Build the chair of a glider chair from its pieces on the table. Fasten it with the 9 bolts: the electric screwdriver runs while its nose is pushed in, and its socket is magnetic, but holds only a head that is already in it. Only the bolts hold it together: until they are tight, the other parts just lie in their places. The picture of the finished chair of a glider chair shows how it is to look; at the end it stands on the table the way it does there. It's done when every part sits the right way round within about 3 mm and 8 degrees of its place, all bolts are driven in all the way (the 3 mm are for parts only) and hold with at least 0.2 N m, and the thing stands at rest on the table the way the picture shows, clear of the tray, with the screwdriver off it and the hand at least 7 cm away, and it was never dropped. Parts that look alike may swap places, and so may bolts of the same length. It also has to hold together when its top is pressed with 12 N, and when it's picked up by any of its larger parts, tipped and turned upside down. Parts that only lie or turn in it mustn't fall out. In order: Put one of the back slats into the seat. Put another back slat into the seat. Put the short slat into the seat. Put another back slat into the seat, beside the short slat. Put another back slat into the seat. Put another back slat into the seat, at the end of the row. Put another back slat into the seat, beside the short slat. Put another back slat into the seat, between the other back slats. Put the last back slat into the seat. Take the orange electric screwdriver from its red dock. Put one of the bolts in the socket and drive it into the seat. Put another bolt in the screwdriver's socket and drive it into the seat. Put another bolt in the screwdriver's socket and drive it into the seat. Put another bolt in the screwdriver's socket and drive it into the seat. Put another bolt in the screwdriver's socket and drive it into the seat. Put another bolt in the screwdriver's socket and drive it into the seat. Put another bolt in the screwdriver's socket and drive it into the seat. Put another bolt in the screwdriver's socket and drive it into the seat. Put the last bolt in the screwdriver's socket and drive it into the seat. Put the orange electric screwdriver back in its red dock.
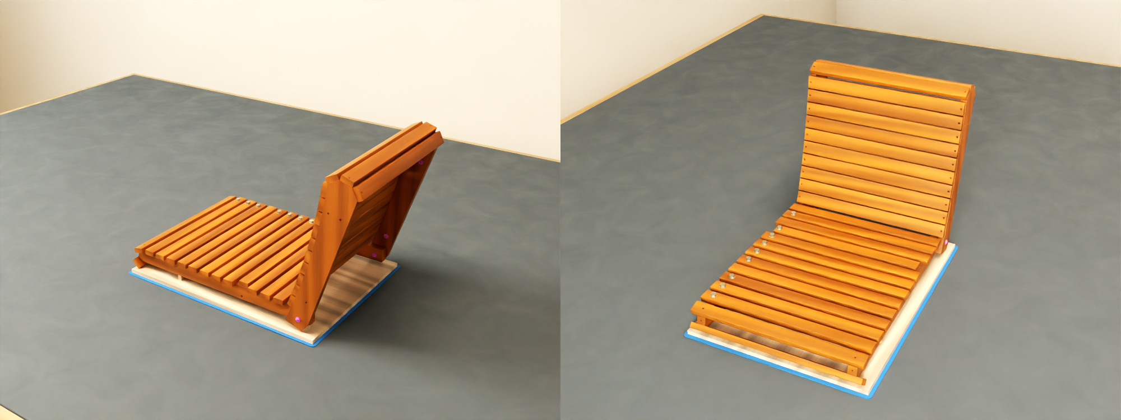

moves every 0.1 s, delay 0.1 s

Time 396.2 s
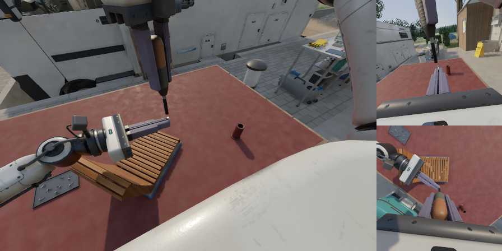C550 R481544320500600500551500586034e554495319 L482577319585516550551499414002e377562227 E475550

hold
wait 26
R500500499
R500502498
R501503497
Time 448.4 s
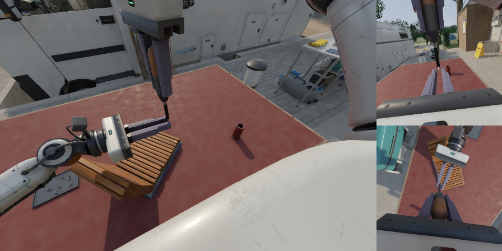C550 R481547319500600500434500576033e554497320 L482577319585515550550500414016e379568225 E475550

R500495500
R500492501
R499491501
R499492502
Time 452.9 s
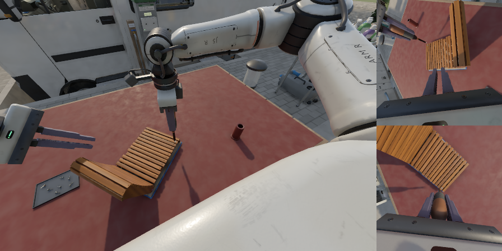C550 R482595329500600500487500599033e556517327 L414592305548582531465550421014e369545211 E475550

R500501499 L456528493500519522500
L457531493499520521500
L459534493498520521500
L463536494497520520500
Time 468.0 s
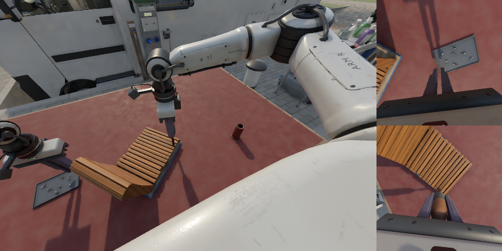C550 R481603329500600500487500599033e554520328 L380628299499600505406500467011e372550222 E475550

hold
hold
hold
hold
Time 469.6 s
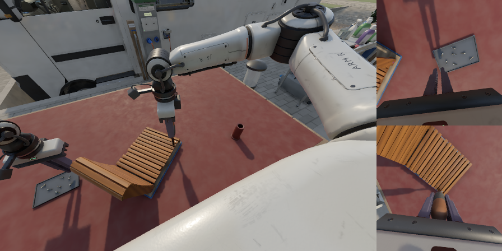C550 R481603329500600500487500599033e554520328 L380628299499600505406500467011e372550222 E475550

hold
hold
hold
hold
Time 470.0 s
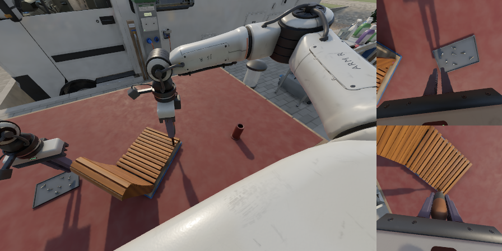C550 R481603329500600500487500599033e554520328 L380628299499600505406500467011e372550222 E475550

hold
hold
hold
hold
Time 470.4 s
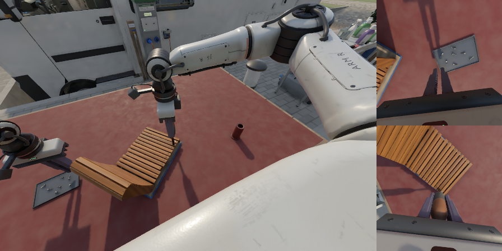C550 R481603329500600500487500599033e554520328 L380628299499600505406500467011e372550222 E475550

hold
R500501499 L498502499
R500497499 L495504498
R500495499 L490508495500498501500
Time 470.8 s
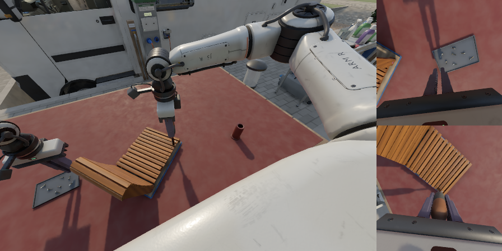C550 R481602328500600500487500599033e554520328 L379628299499600505406500467011e372550222 E475550

R500494500 L486510493
R499489500 L487511493500498500500
R499486499 L490511494500498500500
R500488499 L494510497
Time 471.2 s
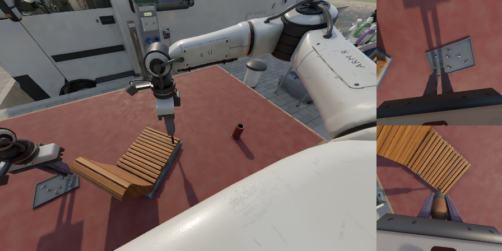C550 R480599328500600500487500599033e554519328 L374633296498600505407500464011e372551220 E475550

R501491500 L497509499
L500506500
R500498500 L500503500
L500501500
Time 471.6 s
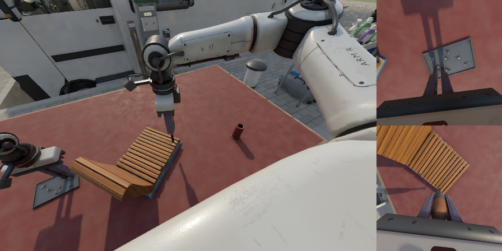C550 R481597328500600500487500599033e554518328 L373636296498600504407499464012e372552219 E475550

L500501500500500500489
R500499500
hold
hold
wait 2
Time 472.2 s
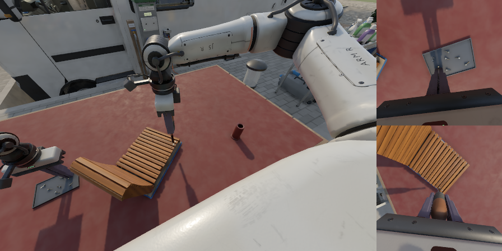C550 R481597328500600500487500599033e554517328 L373636296498600504407499464002e372552219 E475550

hold
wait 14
R500497500
R499494500500502500500 L500499500
R499488499500504500500 L500495500
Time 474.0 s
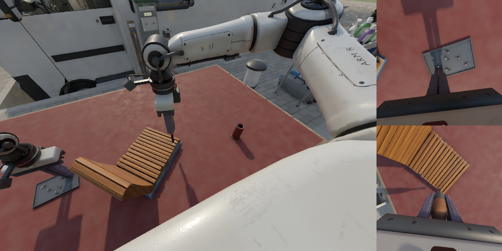C550 R481596328500600500488500599033e554517328 L373636296498600504407499464002e372552219 E475550

R500480497500506500500 L501490500501499500500
R501474495500508500500 L503484501502497498500
R501471495500510500500e501483495 L505477501502495495500
R500470496500511500500 L510470503503491491500
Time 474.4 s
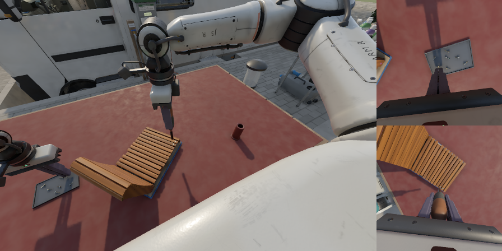C550 R481586327500600500500500600033e555512326 L374629296501600506408503460002e371550217 E475550

R500469496500511500500 L517464505504486488500
R500468496500511500500 L524461506505483485500
R500467497500510500500 L532462507505482483500
R500468496500510500500 L537464508503481482500
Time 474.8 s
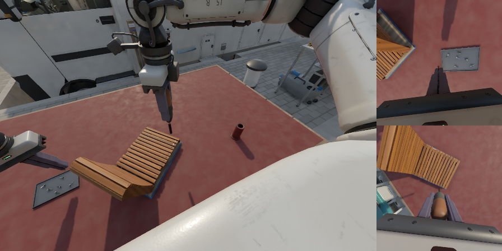C550 R481572325500600500516500599033e555505324 L384613298519597516423524440002e369547213 E475550

R500468495500511500500 L541467509502481481500
R500468495500511500500 L543470510502482481500
R500467494500511500500e498482490 L546473509501483481500
R501467495500511500500 L548475509500483480500e499499496
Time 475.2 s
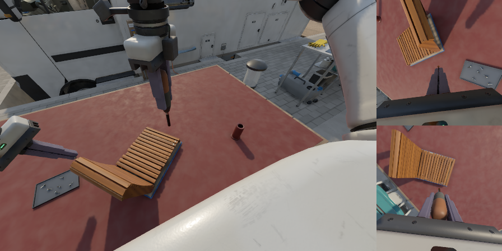C550 R481558323500600500533500595033e555498320 L403599303538589526452543424002e369546210 E475550

R502468496500511500500 L548476510499484479500
R501471496500510500500 L548477511498485478500
R500475495500509499500 L549479510497485478500
R500481496500507499500 L548481509496485478500
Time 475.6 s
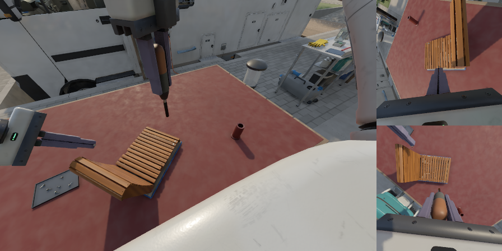C550 R481546321500600500545500589033e555493317 L421590307555576534483550415002e369546210 E475550

R501489497500505500500 L548483508496487477500
R500495498 L549485509495488477500
R500500499500501500500 L550484509494489477500e503508507
L550484510494489477500
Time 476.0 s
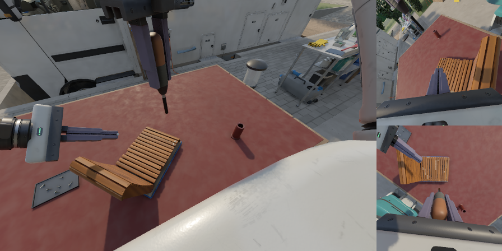C550 R481543320500600500551500586033e554491316 L445582311572556542520542411002e370551212 E475550

L550486510494490477500
L550488510493492476500
L550489510492493476500
L546492509492494477500
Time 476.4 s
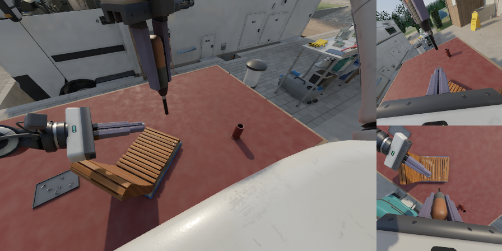C550 R481543320500600500551500586033e554491316 L467577316582533547543520412002e374558219 E475550

L540497508493495480500
L530501506495497484500
L519503504497498489500
L510503502498499494500
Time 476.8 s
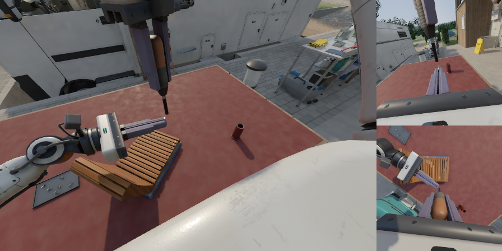C550 R481543320500600500551500586033e554491316 L480576318585518549550502413002e378566224 E475550

hold
hold
hold
hold
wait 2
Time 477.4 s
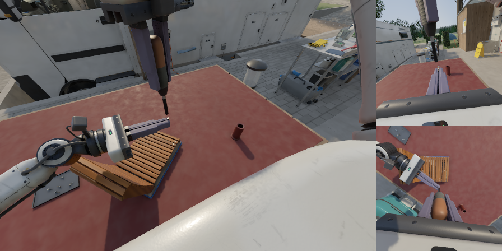C550 R481543320500600500551500586033e554491316 L482577319585516550550500414002e380569224 E475550

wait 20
R500500499
R500503498
R500505497
R501505497
R501505498 L500499500
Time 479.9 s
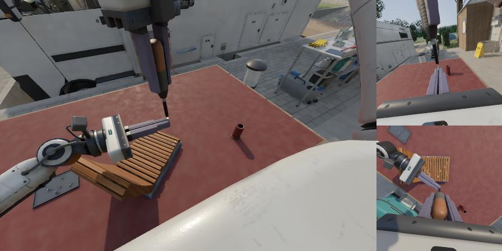C550 R481545319500600500551500586033e554491316 L482577319585516550550500414002e380569224 E475550

R500504499
R500503499
R500502499
hold
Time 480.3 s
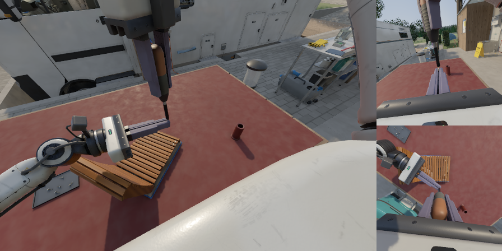C550 R482547318500600500551500586033e555492317 L482577319585516549550500413002e380569224 E475550

L500499500
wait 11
R501499500
hold
R500500500500499500500
R500501500500493500500
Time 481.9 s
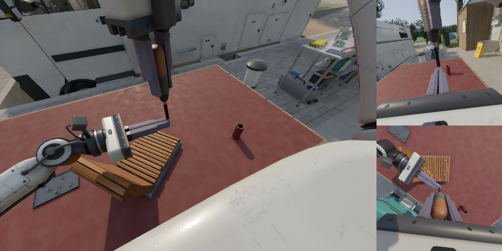C550 R482547318500600500551500586033e555492317 L482577319585516550550500414002e380569224 E475550

R500501500500487500500
R500501500500483500500
R500501500500482500500
R500501500500483501500
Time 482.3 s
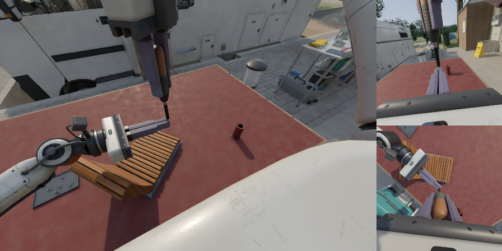C550 R482547318500600500536500593033e555493318 L482577319585516550550500414002e380569224 E475550

R500500500500483501500
R500500500500483500500e500502501
R499500500500483500500
R499500500500482500500
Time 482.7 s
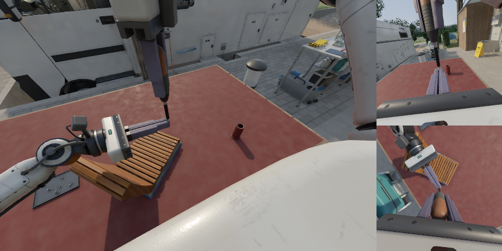C550 R482547319500600500507500600033e555495319 L482577319585516550550500414002e379569224 E475550

R500500500500482500500
R500500500500483500500
R500501500500483500500
R500501500500483500500
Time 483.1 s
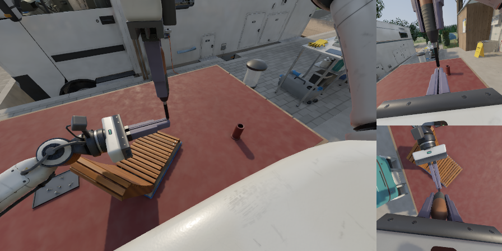C550 R482547319500600500483500599033e554497319 L482577319585516550550500414002e379569224 E475550

R500500500500483500500
R500500499500483500500
R500500499500483500500
R499500499500482500500e500501501
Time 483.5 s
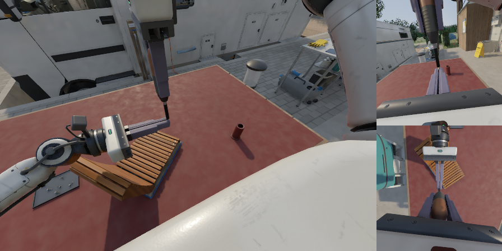C550 R482547319500600500458500591033e554499321 L482577319585516549550500413002e380569225 E475550

R500500500500482500500
R500499500500483501500
R500499500499484501500
R500499500500493500500
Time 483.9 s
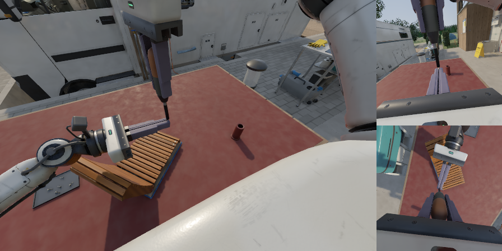C550 R481548319500600500436500577033e554500321 L482577319585516550550500414002e380569224 E475550

R499500500500504500500
R499499500500506500500
hold
hold
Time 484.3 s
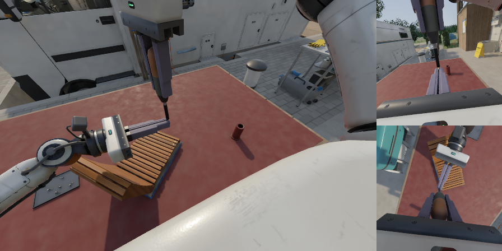C550 R481548319500600500434500575033e553500321 L482577319585516550550500414002e380569224 E475550

R500499499
hold
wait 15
L500500500500500500514
L500500500500500500508
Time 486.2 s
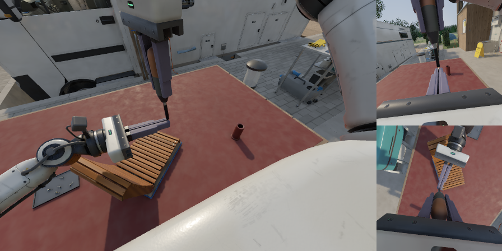C550 R481548319500600500434500575033e553500321 L482577319585516550550500414002e380569224 E475550

hold
hold
hold
hold
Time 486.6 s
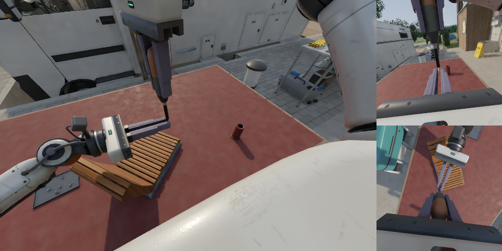C550 R481548319500600500434500575033e553500321 L482577319585516550550500414010e380569224 E475550

hold
R500497500 L499500499
R500496500 L497500499499500500500
R500494500e501494496 L490501498496499500500
R500494500500501500500 L482503499491498499500
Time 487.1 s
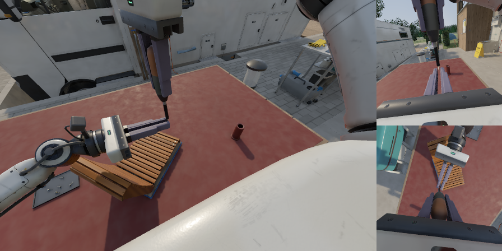C550 R481547319500600500434500575033e553500321 L480577318585516549550498414010e379569224 E475550

R500498501500503500500e502493496 L472506499483497498500
R500506502500504500500 L463509501477496497500
R500516504500507500500e504501501 L456511501473494497500e488473491
R499525505500510500500 L453513499470492497500
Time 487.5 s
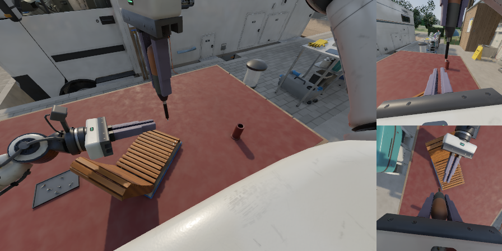C550 R481548319500600500438500579033e554497320 L467580318583527548555473420010e375562220 E475550

R499530504500511500500 L452514497469490497500
R499532504500511500500 L453515495469489497500
R499533504500512500500 L454516493470488498500
R500534503500512500500 L455517491470487499500
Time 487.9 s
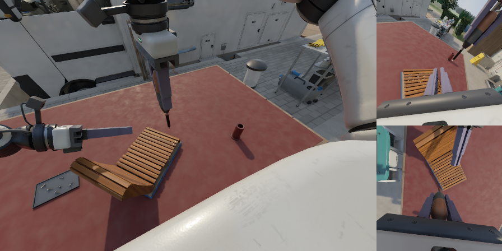C550 R481562321500600500452500588033e555502322 L446586317578545544562440450010e371552216 E475550

R501534503500512501500e503510504 L455517490471485499500
R500533503500512501500 L455516490472484499500
R500533503500512500500 L456516489472483500500
R500534504500511500500 L456516489473482501500
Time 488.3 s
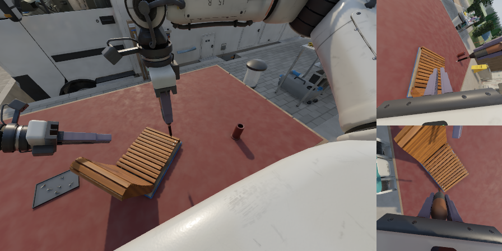C550 R481579323500600500472500596033e556508325 L424594312568563537567426501010e369544212 E475550

R499533503500510500500 L456517487474481501500
R498530502500510500500 L456518485474480501500e499488498
R498524502500507500500 L456519484475479502500
R499517501500505500500 L457519484476478503500
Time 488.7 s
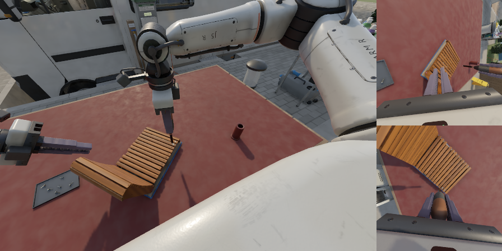C550 R480592324500600500484500599033e554513326 L407601306559575530562434543010e369541212 E475550

R500510500 L457519483477477504500
R500503500 L457518483478476504500
R500500500 L458520481479475505500
L459522480480475506500
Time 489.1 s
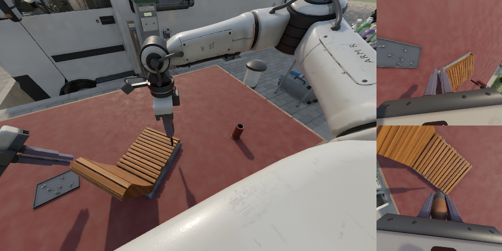C550 R480596324500600500487500599033e554515327 L386611298544587520538462584010e368538211 E475550

L460523478482474506500
L464525475483473507500
L471527474484474508500e499497496
L478527475486476508500
